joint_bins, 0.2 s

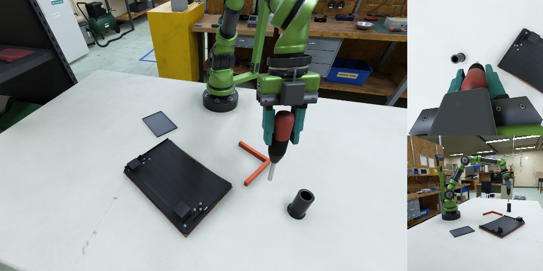R joints 15 23 -6 75 -18 74 -11, 497 -176 265, 30 -10 -95, -50 -86 -6, 41. Camera 678 -441 542, -65 33 -69, 47 88 -2

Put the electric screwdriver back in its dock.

118 148 132 99 118 145 122 83
